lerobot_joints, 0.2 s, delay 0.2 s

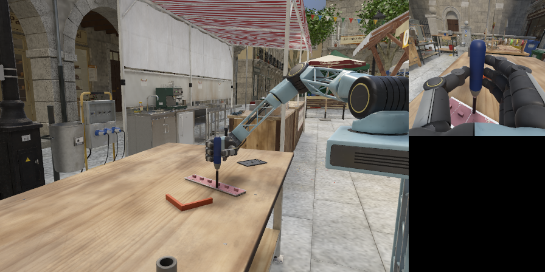R joints 54 77 45 97 26 78 -47, 610 33 923, -24 97 2, 97 24 1, 25, tips 0 -26 175, 30 23 178, 0 23 178, -30 22 178. Torso joints 513. Base. Camera 82 1012 1177, 51 -84 -16, -86 -52 0
{"j1.pos": 54.0, "j2.pos": 76.9, "j3.pos": 45.3, "j4.pos": 97.0, "j5.pos": 26.1, "j6.pos": 77.7, "j7.pos": -47.5, "grip.pos": 17, "thumb_x.pos": 0.0, "thumb_y.pos": -26.0, "thumb_z.pos": 175.1, "index_x.pos": 30.3, "index_y.pos": 22.7, "index_z.pos": 178.0, "middle_x.pos": 0.0, "middle_y.pos": 22.6, "middle_z.pos": 177.6, "ring_x.pos": -30.3, "ring_y.pos": 22.3, "ring_z.pos": 177.6, "t1.pos": 513.2, "forward.pos": 0.0, "left.pos": 0.0, "turn_left.pos": 0.0}

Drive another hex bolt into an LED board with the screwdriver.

{"j1.pos": 55.5, "j2.pos": 75.6, "j3.pos": 46.4, "j4.pos": 100.0, "j5.pos": 24.5, "j6.pos": 74.8, "j7.pos": -51.6, "grip.pos": 7, "thumb_x.pos": 0.0, "thumb_y.pos": -2.8, "thumb_z.pos": 166.4, "index_x.pos": 30.3, "index_y.pos": 7.1, "index_z.pos": 172.0, "middle_x.pos": 0.0, "middle_y.pos": 9.5, "middle_z.pos": 172.8, "ring_x.pos": -30.3, "ring_y.pos": 7.2, "ring_z.pos": 171.8, "t1.pos": 513.1, "forward.pos": 0.0, "left.pos": 0.0, "turn_left.pos": 0.0}
